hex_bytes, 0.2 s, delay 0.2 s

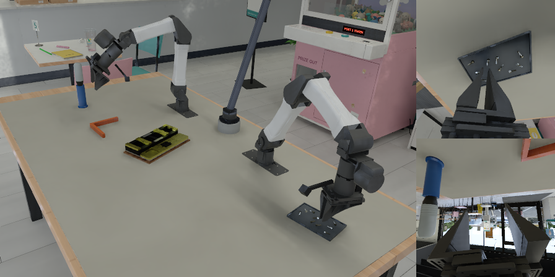R -490 559 1605, -70 68 -23, 44 14 -89, 75. L 354 683 860, -1 100 1, -20 -1 98, 11. Camera 723, 1 45 89, 100 -3 0

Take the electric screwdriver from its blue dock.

8285E678493F7299B5000800800800800800800DB3
